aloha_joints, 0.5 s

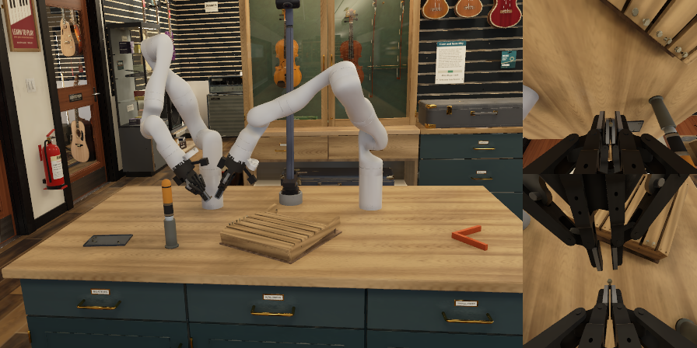R joints -47 27 -28 129 -30 43 130, 340 -286 134, 0 57 -82, 100 -7 -5, 2. L joints 21 55 -64 93 59 38 168, 340 -225 148, 0 -50 -87, 100 0 0, 14. Camera 2002 176 633, -96 -14 -24, -14 99 -4
[0.365, 0.955, -1.114, 1.623, 1.036, 0.655, 2.936, 0.16, -0.813, 0.472, -0.482, 2.255, -0.523, 0.756, 2.274, 0.02]

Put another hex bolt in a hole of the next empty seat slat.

[0.365, 0.956, -1.114, 1.622, 1.035, 0.656, 2.937, 0.16, -0.841, 0.557, -0.529, 2.274, -0.547, 0.693, 2.400, 0.00]
